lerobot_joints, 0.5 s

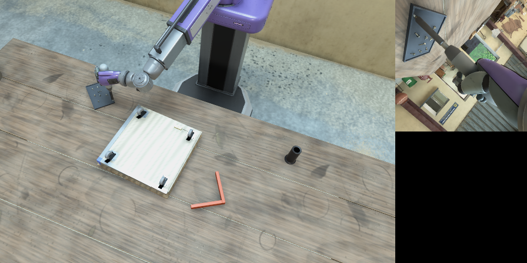R joints 16 68 124 -89 -72 15, 559 -375 161, -59 -81 -4, 80 -58 -16, 0, tips 35 65 102, 19 32 74, 6 29 74, -8 26 69, -20 27 71. Torso joints 690. Base. Camera 1275 283 1107, -51 -14 -85, -35 94 5
{"j1.pos": 15.7, "j2.pos": 67.9, "j3.pos": 123.6, "j4.pos": -89.2, "j5.pos": -72.1, "j6.pos": 14.7, "grip.pos": 0, "thumb_x.pos": 35.0, "thumb_y.pos": 65.3, "thumb_z.pos": 101.5, "index_x.pos": 18.6, "index_y.pos": 32.3, "index_z.pos": 74.4, "middle_x.pos": 5.6, "middle_y.pos": 29.1, "middle_z.pos": 73.7, "ring_x.pos": -8.4, "ring_y.pos": 25.9, "ring_z.pos": 68.8, "little_x.pos": -19.6, "little_y.pos": 27.2, "little_z.pos": 70.6, "t1.pos": 690.0, "forward.pos": 0.0, "left.pos": 0.0, "turn_left.pos": 0.0}

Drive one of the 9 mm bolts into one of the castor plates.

{"j1.pos": 15.7, "j2.pos": 67.9, "j3.pos": 123.7, "j4.pos": -89.2, "j5.pos": -72.1, "j6.pos": 14.7, "grip.pos": 0, "thumb_x.pos": 34.8, "thumb_y.pos": 67.6, "thumb_z.pos": 101.1, "index_x.pos": 19.1, "index_y.pos": 31.8, "index_z.pos": 73.0, "middle_x.pos": 5.4, "middle_y.pos": 29.0, "middle_z.pos": 74.3, "ring_x.pos": -9.2, "ring_y.pos": 28.9, "ring_z.pos": 52.9, "little_x.pos": -16.8, "little_y.pos": 27.1, "little_z.pos": 49.6, "t1.pos": 690.1, "forward.pos": 0.0, "left.pos": 0.0, "turn_left.pos": 0.0}
